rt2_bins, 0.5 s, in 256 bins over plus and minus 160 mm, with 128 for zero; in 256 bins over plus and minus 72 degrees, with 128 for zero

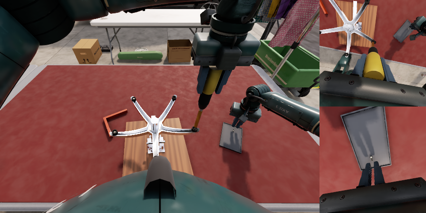R 510 -377 41, 0 0 -100, 41 91 0, 9. L 376 -122 385, -1 1 -100, -1 -100 -1, 34. Base. Head 0 47. Camera 109 0 604, 68 0 -73, 0 -100 0

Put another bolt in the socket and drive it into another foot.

0 128 128 128 128 128 128 234 129 129 125 128 128 128 255 128 128 128 128 128
